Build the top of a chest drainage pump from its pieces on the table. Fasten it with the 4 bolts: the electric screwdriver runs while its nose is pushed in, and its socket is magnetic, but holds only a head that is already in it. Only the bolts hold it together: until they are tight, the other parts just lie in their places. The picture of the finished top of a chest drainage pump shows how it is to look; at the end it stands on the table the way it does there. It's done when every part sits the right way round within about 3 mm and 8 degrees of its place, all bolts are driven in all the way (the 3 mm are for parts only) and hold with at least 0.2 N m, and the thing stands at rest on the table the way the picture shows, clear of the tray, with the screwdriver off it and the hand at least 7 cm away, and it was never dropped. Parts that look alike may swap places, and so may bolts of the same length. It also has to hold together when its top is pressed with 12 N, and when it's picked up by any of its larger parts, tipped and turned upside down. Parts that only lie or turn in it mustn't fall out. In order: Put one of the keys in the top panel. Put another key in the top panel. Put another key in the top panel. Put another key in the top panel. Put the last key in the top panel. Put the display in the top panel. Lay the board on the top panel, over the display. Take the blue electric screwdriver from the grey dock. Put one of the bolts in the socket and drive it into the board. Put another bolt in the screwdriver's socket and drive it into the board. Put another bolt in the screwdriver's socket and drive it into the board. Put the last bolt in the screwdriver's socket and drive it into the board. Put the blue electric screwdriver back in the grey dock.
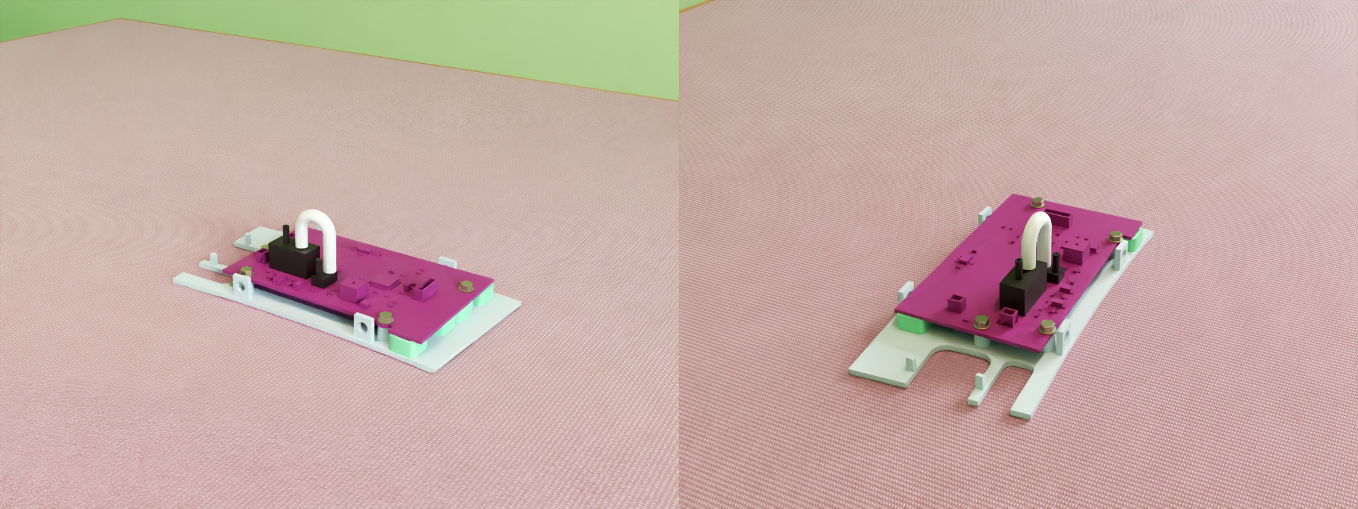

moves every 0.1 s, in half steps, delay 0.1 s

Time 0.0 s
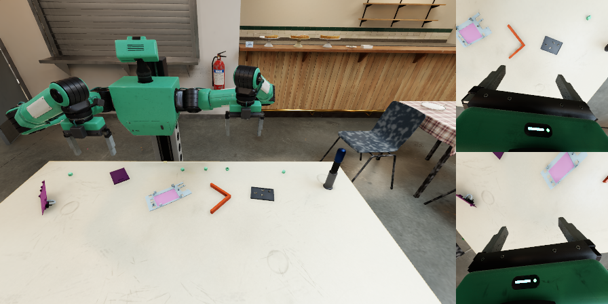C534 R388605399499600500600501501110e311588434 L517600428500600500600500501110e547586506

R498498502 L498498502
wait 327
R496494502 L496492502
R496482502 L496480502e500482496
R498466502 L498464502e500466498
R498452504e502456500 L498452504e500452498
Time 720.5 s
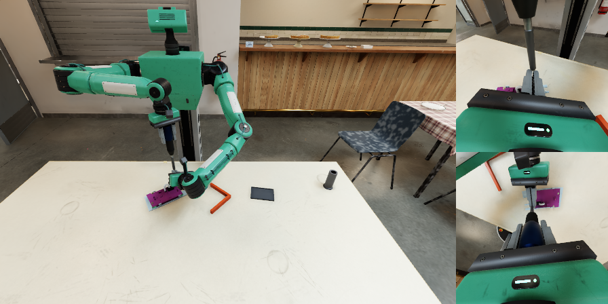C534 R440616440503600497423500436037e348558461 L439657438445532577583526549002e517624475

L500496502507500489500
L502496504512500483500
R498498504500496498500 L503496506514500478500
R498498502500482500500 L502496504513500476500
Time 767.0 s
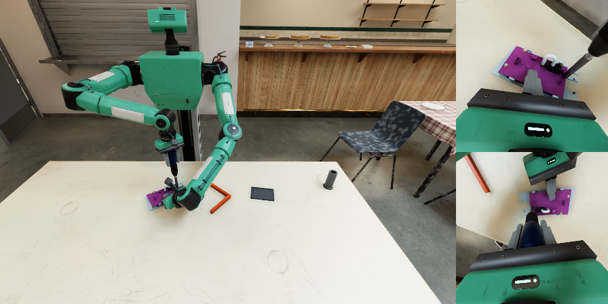C534 R440646440503600496423500436037e349574460 L429682423435552555565500576000e505625473

hold
R498508502
hold
hold
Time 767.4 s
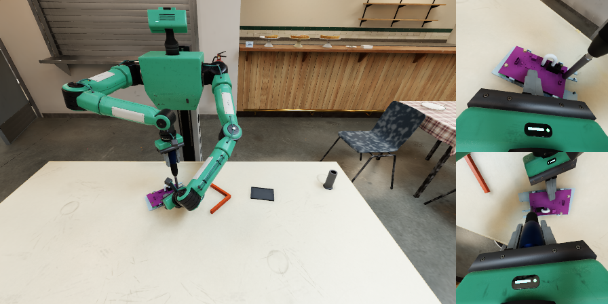C534 R440646440502600496423500436037e349574460 L429682423435552555565500576000e505625473

R498508502
hold
R500510502
hold
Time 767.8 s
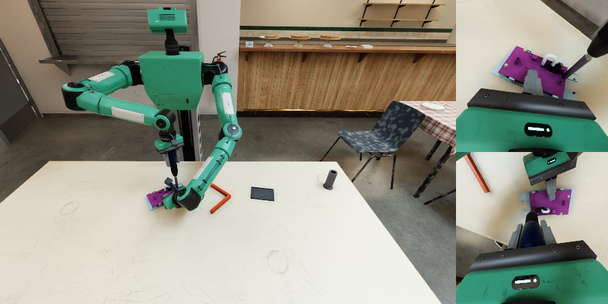C534 R440647440503600497423500436037e349575460 L429682423435552555565500576000e505625473

R498510502
R498510502
hold
hold
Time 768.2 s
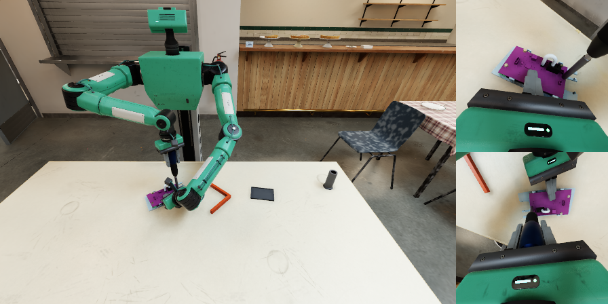C534 R440647440502600497423500436037e349575460 L429682423435552555565500576000e505625473

R500510502
hold
R498510504
hold
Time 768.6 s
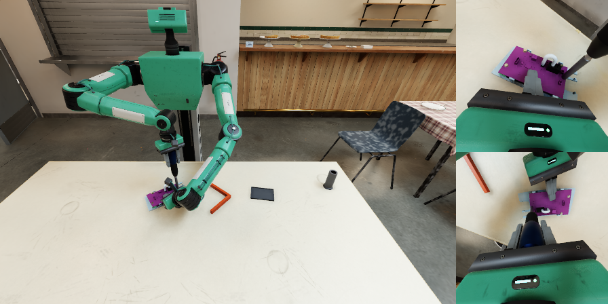C534 R440647440502600497423500436037e349575460 L429682423435552555565500576000e505625473

R498510502
hold
hold
hold
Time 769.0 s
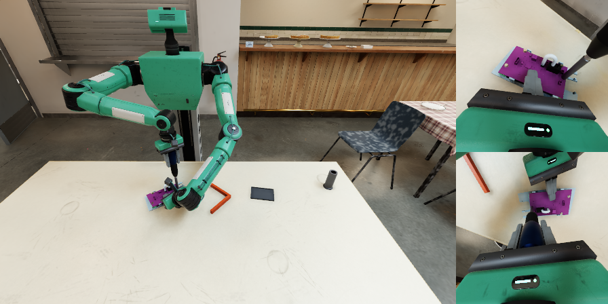C534 R440647440502600497423500436037e349575460 L429682423435552555565500576000e505625473

hold
hold
hold
hold
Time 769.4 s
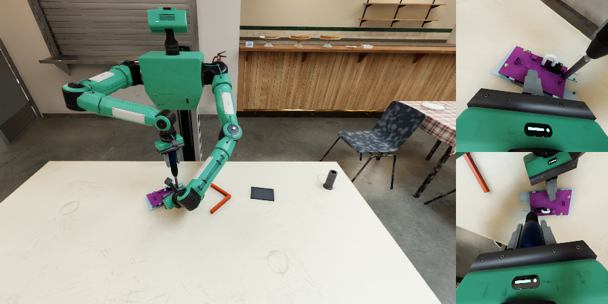C534 R440647440502600497424500435037e349575460 L429682423435552555565500576000e505625473

hold
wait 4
R498504502
R498500502
R498496502
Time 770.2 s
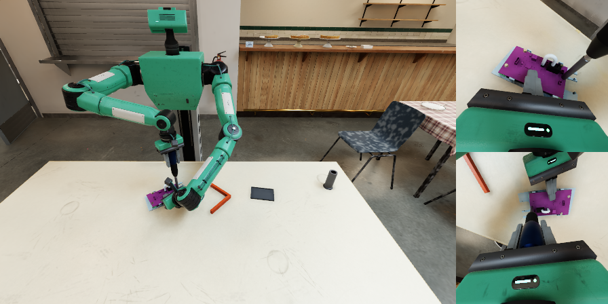C534 R440647440502600497423500436037e349575460 L429682423435552555565500576000e505625473

R500490502
R500480502
R500468504
R500450504
